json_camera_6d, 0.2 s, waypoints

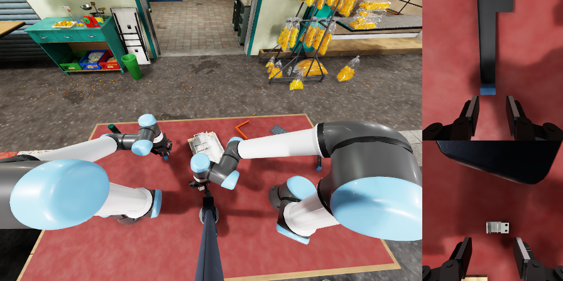R -45 243 779, -1 57 82, -93 30 -21, 50. L -295 79 892, 4 63 78, 94 -29 19, 34. Camera 852, 0 -56 -83
{"right": {"position": [-0.045, 0.243, 0.779], "rotation": [0.363, 0.768, -0.528, -0.932, 0.296, -0.211], "gripper": 0.050}, "left": {"position": [-0.295, 0.079, 0.892], "rotation": [-0.346, -0.722, 0.599, 0.937, -0.295, 0.186], "gripper": 0.034}}

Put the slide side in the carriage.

{"right": {"position": [-0.045, 0.243, 0.779], "rotation": [0.360, 0.772, -0.523, -0.933, 0.293, -0.209], "gripper": 0.050}, "left": {"position": [-0.298, 0.095, 0.903], "rotation": [-0.349, -0.725, 0.594, 0.936, -0.298, 0.186], "gripper": 0.033}}
